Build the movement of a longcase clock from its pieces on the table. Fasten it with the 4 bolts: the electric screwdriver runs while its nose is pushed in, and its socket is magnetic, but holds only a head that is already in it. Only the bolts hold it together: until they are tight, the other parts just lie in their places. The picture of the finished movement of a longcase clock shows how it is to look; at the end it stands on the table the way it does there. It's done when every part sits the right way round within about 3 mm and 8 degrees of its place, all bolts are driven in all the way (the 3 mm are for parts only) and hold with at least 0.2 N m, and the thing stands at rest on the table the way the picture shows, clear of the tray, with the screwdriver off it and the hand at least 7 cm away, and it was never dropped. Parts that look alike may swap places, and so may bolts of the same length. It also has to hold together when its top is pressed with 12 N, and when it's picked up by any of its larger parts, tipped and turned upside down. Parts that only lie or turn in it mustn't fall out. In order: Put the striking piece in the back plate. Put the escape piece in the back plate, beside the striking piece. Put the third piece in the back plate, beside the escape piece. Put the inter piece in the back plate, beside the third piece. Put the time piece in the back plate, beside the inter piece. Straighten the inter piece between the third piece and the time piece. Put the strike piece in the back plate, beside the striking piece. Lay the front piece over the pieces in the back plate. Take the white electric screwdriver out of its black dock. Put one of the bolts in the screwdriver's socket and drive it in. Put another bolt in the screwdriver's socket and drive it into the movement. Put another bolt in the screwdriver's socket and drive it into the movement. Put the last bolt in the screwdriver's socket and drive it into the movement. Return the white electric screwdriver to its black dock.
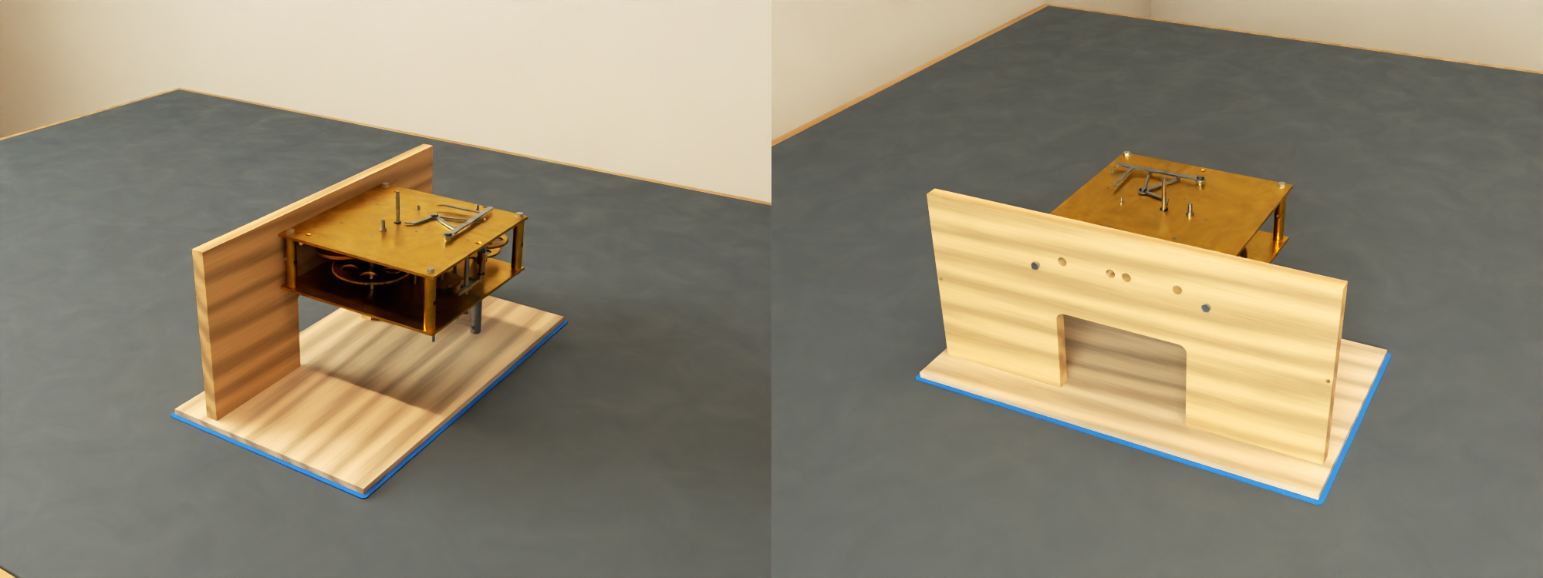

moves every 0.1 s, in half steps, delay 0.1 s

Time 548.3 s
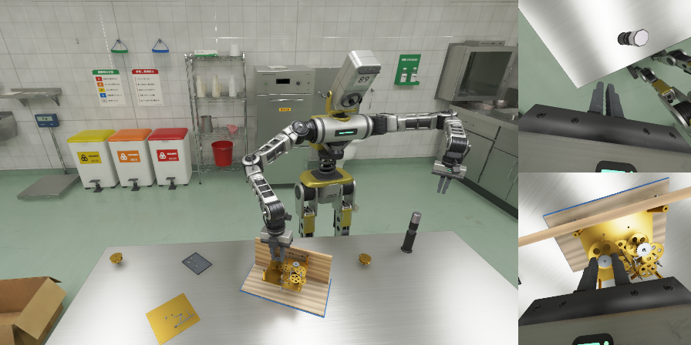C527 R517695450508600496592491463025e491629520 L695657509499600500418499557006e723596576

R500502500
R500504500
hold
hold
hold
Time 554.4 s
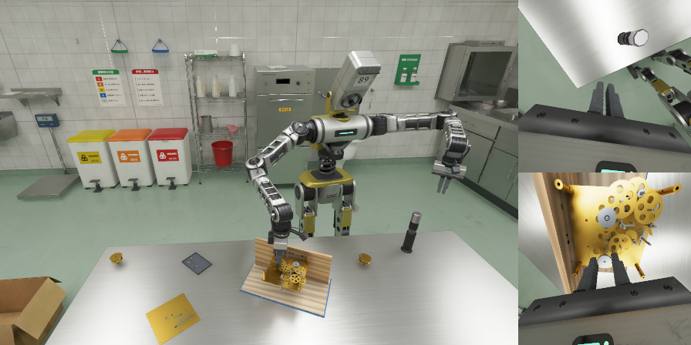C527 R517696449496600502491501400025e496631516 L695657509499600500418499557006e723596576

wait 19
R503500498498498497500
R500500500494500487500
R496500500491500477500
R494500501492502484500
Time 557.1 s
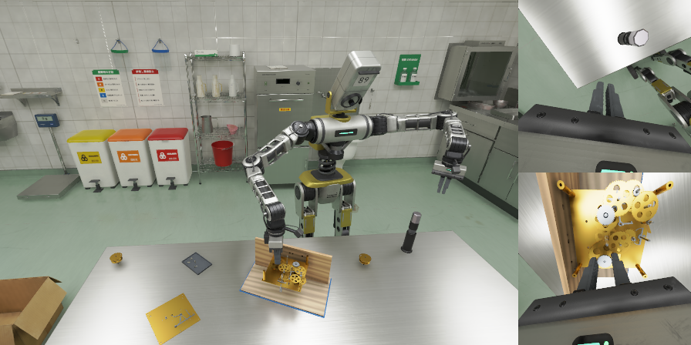C527 R517696450506600498489499401025e493631519 L695657509499600500418499557006e723596576

R503500498503500512500
R503500498502500508500
Re504494495
hold
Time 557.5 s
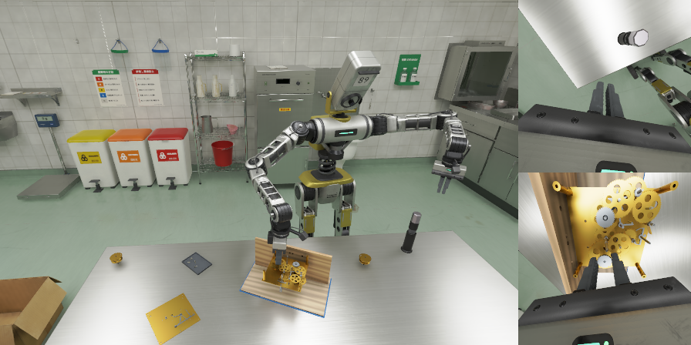C527 R517696449497600501488501401025e496631516 L695657509499600500418499557006e723596576

hold
hold
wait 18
R503500498499500498500
R500500500496500489500
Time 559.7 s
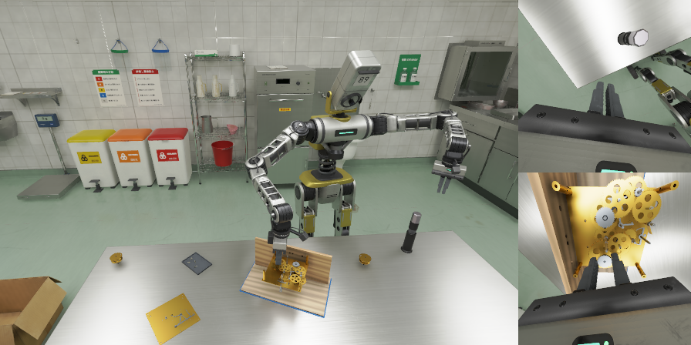C527 R517696449497600502488501401025e496630516 L695657509499600500418499557006e723596576

R498502501492502479500
R496502500494526483500
R497502499500558493500
R497502499505576497500
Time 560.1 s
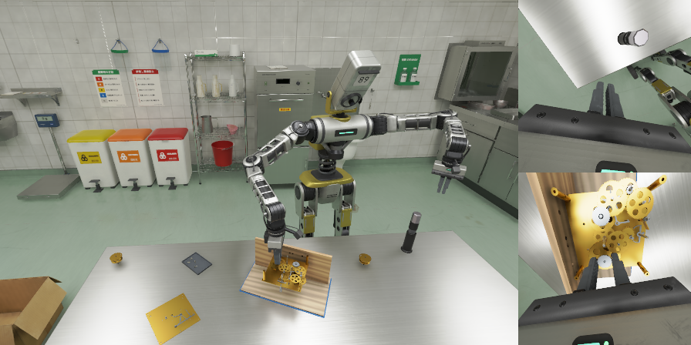C527 R517696449508600497474500404025e492630519 L695657509499600500418499557006e723596576

R497502499506580499500
R497502499506580499500
R497502499506580499500
R497502499506580499500
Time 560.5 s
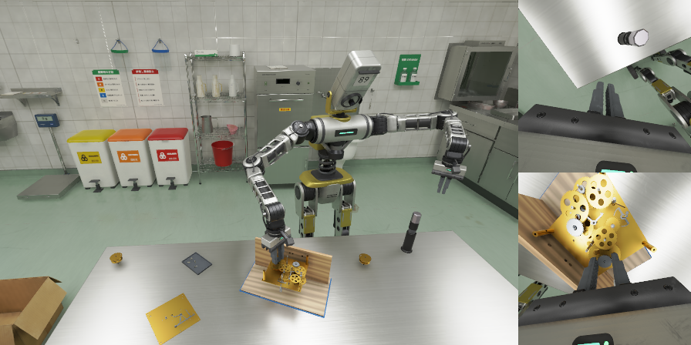C527 R517696449508600498423505436025e493631519 L695657509499600500418499557006e723596576

R498502501506578499500e502498499
R500502500505552504500
R503502498506520510500
R503502498506504513500
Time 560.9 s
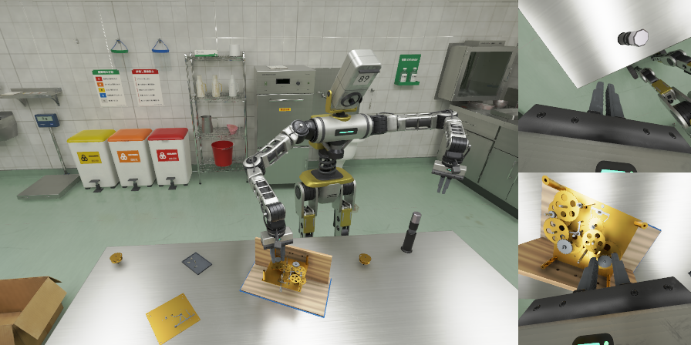C527 R517696449506600499403505477025e493631519 L695657509499600500418499557006e723595576

R503502498506498513500
R503500498503498510500
hold
R503500498
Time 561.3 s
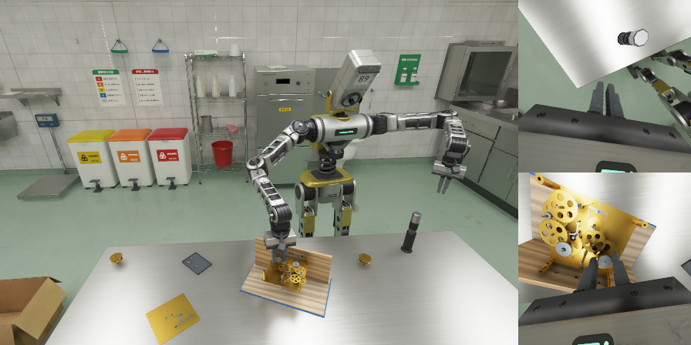C527 R517696449498600503402498478025e497632516 L695657509499600500418499557006e723595576

hold
hold
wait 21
R503500498497498495500
R500500500492498486500
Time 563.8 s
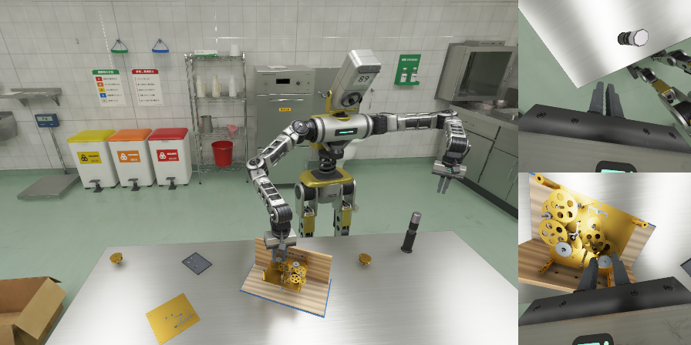C527 R517696449498600502402498478025e497632516 L695657509499600500418499557006e723595576

R497500502490508480500
R497500502496540486500
R500500500503568493500
R500500500507578496500
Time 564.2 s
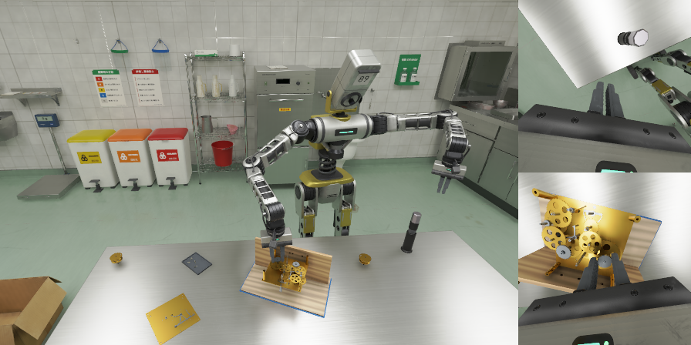C527 R516696449508600497400508498025e493631520 L695657509499600500418499557006e723595576

R500500500507580496500
R500500500505580497500
R500500500505580497500e497498499
R500500500505580497500
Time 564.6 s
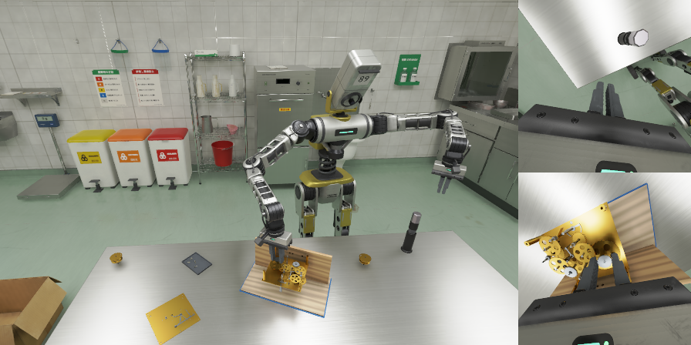C527 R516696450508600497418508556025e493632520 L695657509499600500418499557006e723595576

R500500500506570499500
R502502499506538506500
R503502498504510511500
R505502497504502514500
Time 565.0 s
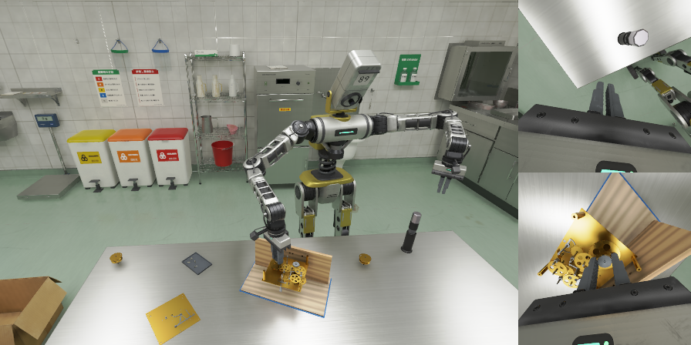C527 R517696449505600499446504584025e493633519 L695657509499600500418499557006e723595576

R505502497504500511500
hold
hold
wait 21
R503502501499498494500
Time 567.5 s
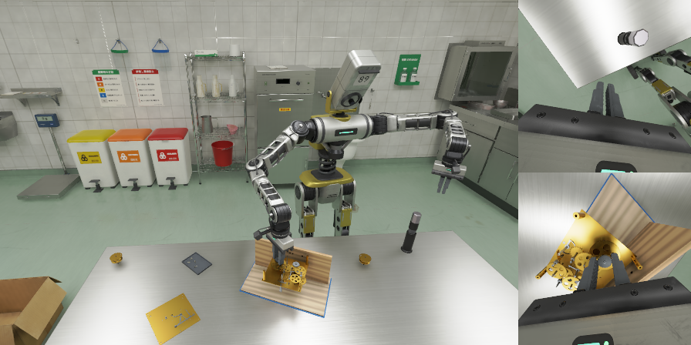C527 R517696449498600501447498585025e496633517 L695657509499600500418499557006e723595576

R499502503495500484500
R498500504495516480500
R498500501499546487500
R500500500504570495500
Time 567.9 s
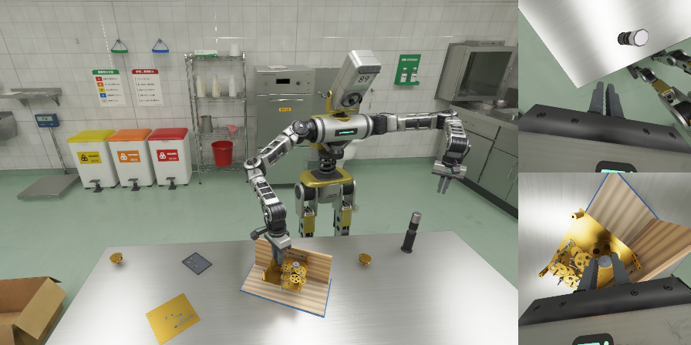C527 R517696450508600498451505587025e493633520 L695657509499600500418499557006e723595576

R500500500506580499500
R500500500506580499500e498498501
R498500501505580497500
R498500501505580497500
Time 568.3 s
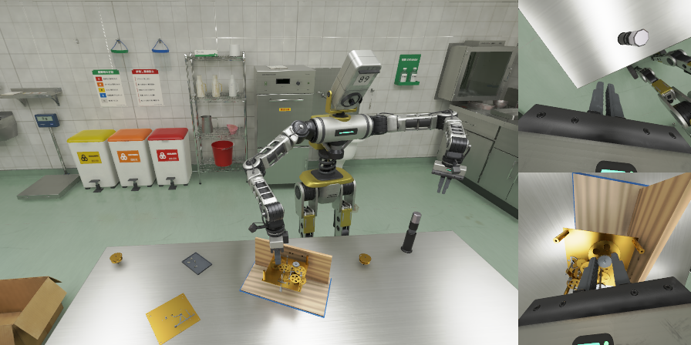C527 R517696450509600497507502600025e493633520 L695657509499600500418499557006e723595576

R500500500508580498500
R502500499508566502500
R503500501505532509500
R504500500504508511500
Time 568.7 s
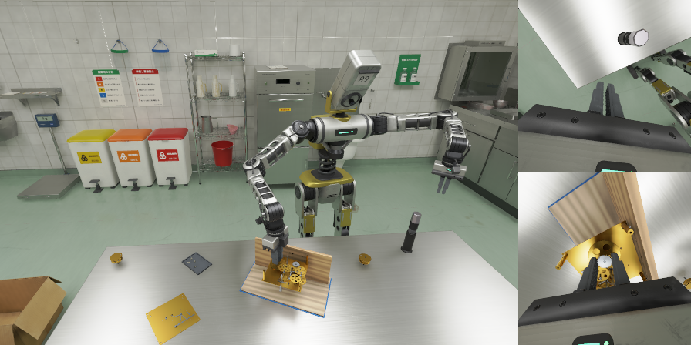C527 R517696450508600498560497580025e493634520 L695657509499600500418499557006e723595576

R504500500506500513500
R503500498504500511500
hold
R502500499
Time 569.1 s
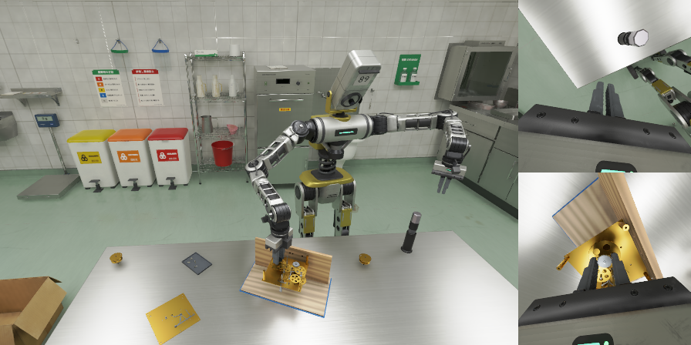C527 R517696449499600501563500578025e496635518 L695657509499600500418499557006e723595576

hold
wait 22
R502500499499498498500
R500500500498496497500
R499500498498496497500
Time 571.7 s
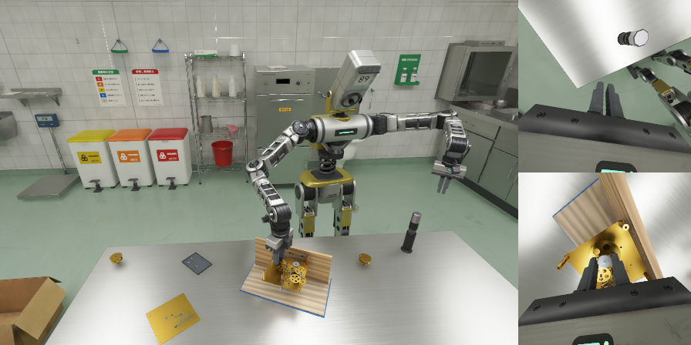C527 R517696449499600501563500578025e497635517 L695657509499600500418499557006e723595576

hold
hold
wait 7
R500500500500500500514
R498500501500500500504
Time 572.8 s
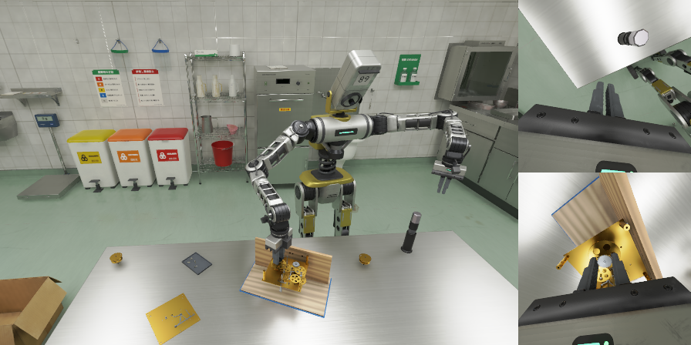C527 R517696449501600501562499579025e496635518 L695657509499600500418499557006e723595576

hold
hold
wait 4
R499498498
R500490500
